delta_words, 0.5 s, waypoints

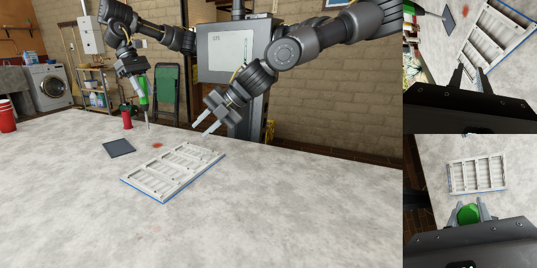R -196 154 728, 39 89 -23, -52 0 -85, 31. L -9 235 586, -69 71 18, 68 71 -18, 30. Base. Camera 388, -1 40 92, 100 3 0

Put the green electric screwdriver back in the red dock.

R left 100 up 20 away 50 tipaway 0 close 31 L tipaway 0 B500500500
